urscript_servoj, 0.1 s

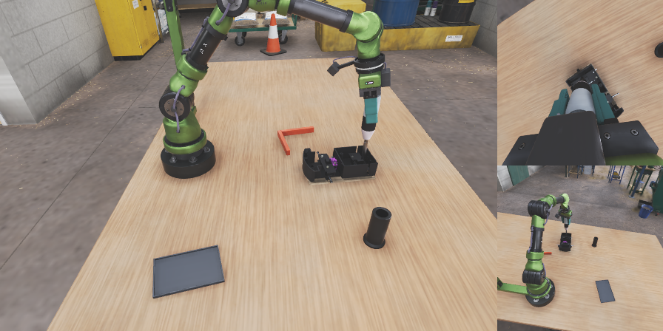R joints -2 31 -10 77 -15 70 -11, 531 -47 186, 21 -4 -98, -27 -96 -2, 40. Camera 260 -793 579, -7 80 -60, 100 5 -5
servoj([-0.0389, 0.5444, -0.1750, 1.3455, -0.2567, 1.2244, -0.1994])
rq_move(147)

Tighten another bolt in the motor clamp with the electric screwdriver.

servoj([-0.0413, 0.5462, -0.1756, 1.3566, -0.2537, 1.2064, -0.1901])
rq_move(174)
